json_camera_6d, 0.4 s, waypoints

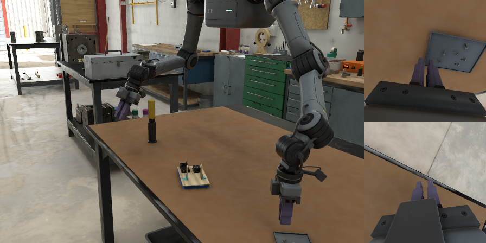R -279 -25 1526, -41 91 -2, -87 -38 32, 14. L 290 274 966, -1 96 29, -10 29 -95, 11. Base. Camera 594, 1 -96 -29
{"right": {"position": [-0.279, -0.025, 1.526], "rotation": [-0.282, -0.145, -0.948, -0.868, -0.383, 0.317], "gripper": 0.014}, "left": {"position": [0.290, 0.274, 0.966], "rotation": [0.995, 0.037, -0.097, -0.104, 0.286, -0.953], "gripper": 0.011}, "base": [0.000, 0.000, 0.000]}

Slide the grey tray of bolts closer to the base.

{"right": {"position": [-0.279, -0.025, 1.526], "rotation": [-0.282, -0.145, -0.948, -0.868, -0.383, 0.317], "gripper": 0.014}, "left": {"position": [0.290, 0.309, 0.974], "rotation": [0.994, 0.038, -0.100, -0.107, 0.284, -0.953], "gripper": 0.011}, "base": [0.000, 0.000, 0.000]}
